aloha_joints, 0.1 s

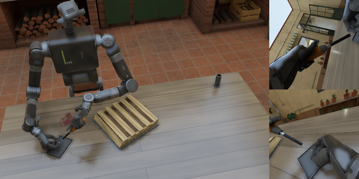R joints 1 20 1 92 73 -53 3, 444 -177 28, 2 82 -58, 100 -2 0, 0, tips 18 41 106, 20 53 107, 7 45 63, -10 43 56, -22 42 51. L joints 31 21 -67 108 -40 -52 36, 494 -25 156, 83 9 -55, -45 69 -57, 0, tips 65 -96 79, 21 -30 70, 6 -28 60, -11 -27 53, -27 -36 65. Torso joints 326. Base. Camera 1534 154 1415, -72 11 -68, 19 98 -4
[0.541, 0.363, -1.173, 1.886, -0.690, -0.911, 0.624, 0.00, 0.065, -0.096, 0.079, 0.021, -0.030, 0.070, 0.006, -0.028, 0.060, -0.011, -0.027, 0.053, -0.027, -0.036, 0.065, 0.010, 0.351, 0.009, 1.610, 1.276, -0.921, 0.049, 0.00, 0.018, 0.041, 0.106, 0.020, 0.053, 0.107, 0.007, 0.045, 0.063, -0.010, 0.043, 0.056, -0.022, 0.042, 0.051, 0.326, 0.000, 0.000, 0.000]

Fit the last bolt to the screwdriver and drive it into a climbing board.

[0.513, 0.312, -1.182, 1.812, -0.758, -0.883, 0.664, 0.00, 0.064, -0.095, 0.080, 0.022, -0.029, 0.067, 0.006, -0.031, 0.059, -0.011, -0.028, 0.051, -0.027, -0.036, 0.064, 0.013, 0.351, 0.008, 1.604, 1.279, -0.924, 0.047, 0.01, 0.018, 0.045, 0.104, 0.020, 0.049, 0.104, 0.007, 0.045, 0.063, -0.010, 0.043, 0.057, -0.022, 0.041, 0.052, 0.326, 0.000, 0.000, 0.000]
